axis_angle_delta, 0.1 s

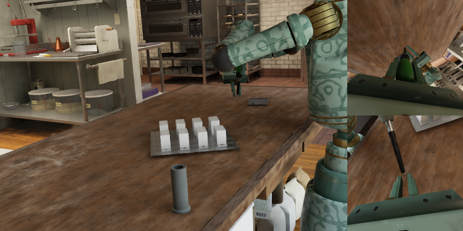R 529 -176 87, -35 61 -71, 86 50 0, 15. L 470 -73 222, 30 -50 -81, 78 -35 51, 34. Base. Camera -202 1546 476, 52 -82 -25, -85 -52 -7

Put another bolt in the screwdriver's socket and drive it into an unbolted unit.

right position: 0.7 -1.9 1.6; rotation: -0.57 -0.31 0.76 1.9
left position: -0.9 1.6 2.4; rotation: 0.52 0.31 -0.80 1.2; gripper: 0.1
